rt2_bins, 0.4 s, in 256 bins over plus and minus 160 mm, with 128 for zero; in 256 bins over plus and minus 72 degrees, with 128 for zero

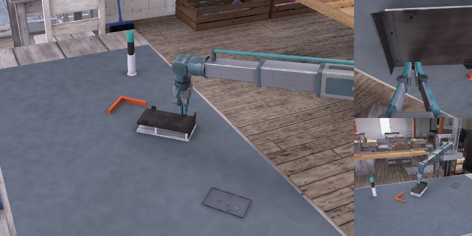R 550 -665 86, -10 -12 -99, 74 -67 1, 5. Base. Camera 1311 812 1097, -38 -76 -54, -90 43 2

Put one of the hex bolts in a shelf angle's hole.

0 128 128 119 128 128 128 246 128 128 128
